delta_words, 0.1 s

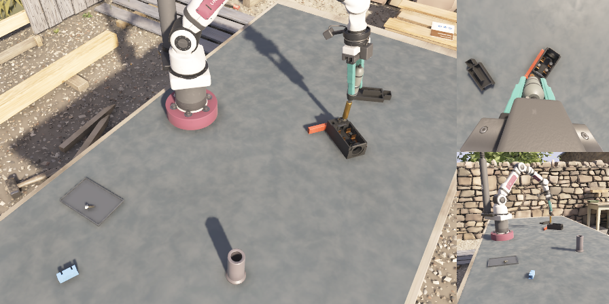R 367 707 919, 17 97 -16, -69 0 -73, 30. Camera 880, 0 73 68, 100 0 0

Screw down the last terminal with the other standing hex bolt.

R down 4 close 30
